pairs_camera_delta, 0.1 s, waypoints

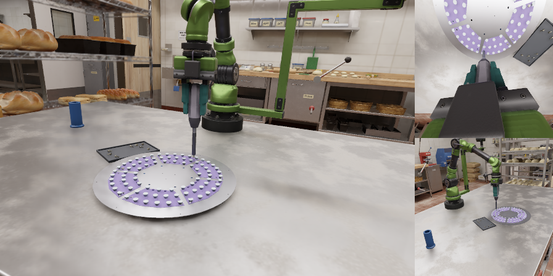R -31 -71 604, -4 95 31, -98 -10 15, 30. Camera 263, 5 -95 -30

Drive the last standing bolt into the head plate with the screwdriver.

position x=+1 y=+2 z=+1 grip=-30
